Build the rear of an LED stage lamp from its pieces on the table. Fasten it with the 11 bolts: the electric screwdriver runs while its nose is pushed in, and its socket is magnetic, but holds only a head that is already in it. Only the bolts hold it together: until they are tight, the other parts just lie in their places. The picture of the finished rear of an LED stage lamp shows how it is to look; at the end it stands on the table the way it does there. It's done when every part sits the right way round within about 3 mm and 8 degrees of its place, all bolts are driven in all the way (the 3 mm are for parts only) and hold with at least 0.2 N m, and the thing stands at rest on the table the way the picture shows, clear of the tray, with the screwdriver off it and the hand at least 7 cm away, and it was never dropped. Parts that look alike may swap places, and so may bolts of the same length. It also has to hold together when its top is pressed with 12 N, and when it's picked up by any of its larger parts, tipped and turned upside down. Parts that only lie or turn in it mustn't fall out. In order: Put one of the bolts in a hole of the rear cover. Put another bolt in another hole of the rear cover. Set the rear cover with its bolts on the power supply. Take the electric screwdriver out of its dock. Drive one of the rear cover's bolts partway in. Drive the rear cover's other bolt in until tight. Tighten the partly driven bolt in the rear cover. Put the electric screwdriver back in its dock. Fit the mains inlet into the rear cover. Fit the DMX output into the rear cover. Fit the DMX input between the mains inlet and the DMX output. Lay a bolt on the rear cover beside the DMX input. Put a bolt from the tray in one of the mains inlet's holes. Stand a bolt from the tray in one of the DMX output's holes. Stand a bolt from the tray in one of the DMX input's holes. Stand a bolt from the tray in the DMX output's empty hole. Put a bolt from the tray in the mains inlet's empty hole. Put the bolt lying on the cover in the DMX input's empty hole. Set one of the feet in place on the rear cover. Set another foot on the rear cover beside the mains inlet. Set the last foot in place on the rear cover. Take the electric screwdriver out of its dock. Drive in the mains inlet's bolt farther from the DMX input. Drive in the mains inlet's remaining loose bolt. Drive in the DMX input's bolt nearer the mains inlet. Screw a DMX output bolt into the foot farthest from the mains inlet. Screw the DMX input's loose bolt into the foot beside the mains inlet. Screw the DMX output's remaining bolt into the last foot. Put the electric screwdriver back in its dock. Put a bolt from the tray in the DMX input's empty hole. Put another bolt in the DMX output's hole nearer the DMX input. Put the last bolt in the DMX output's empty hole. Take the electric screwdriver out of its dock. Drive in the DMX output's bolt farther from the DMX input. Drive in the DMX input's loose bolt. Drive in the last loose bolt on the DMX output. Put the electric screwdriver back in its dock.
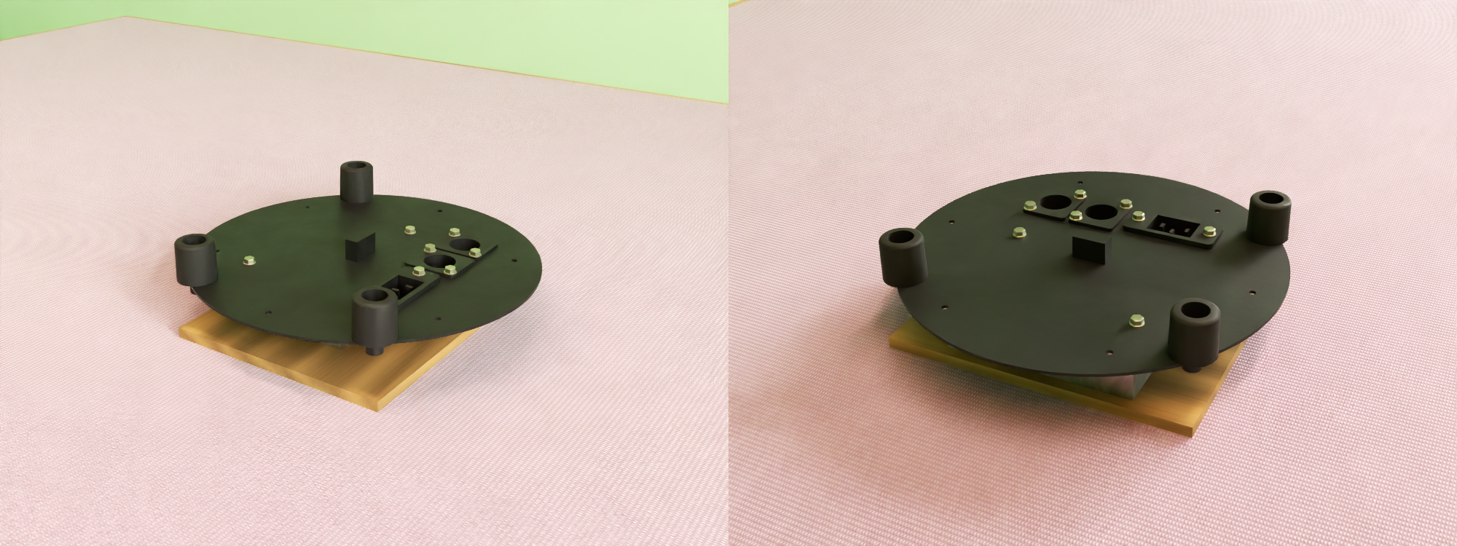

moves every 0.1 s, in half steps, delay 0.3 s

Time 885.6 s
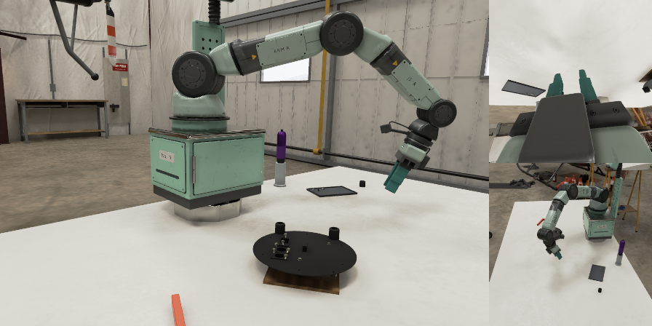C511 R606559490463593509475499403034e560459478

R528508597497484486500
R524510597499482486500
R523510603499482486500
R518512601499484486500
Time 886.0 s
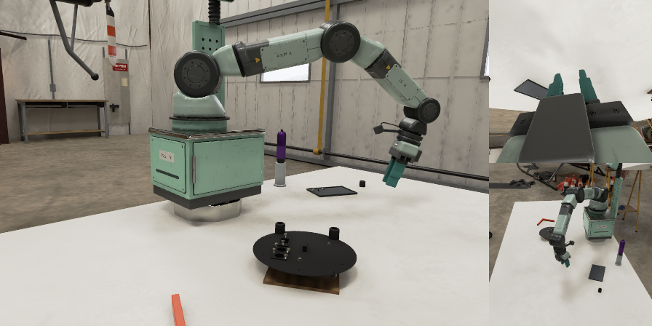C511 R614561511473596503487500401034e562462492

R513512604499484486500
R508510600499484486500
R504512602501484486500
R502512598501484486500
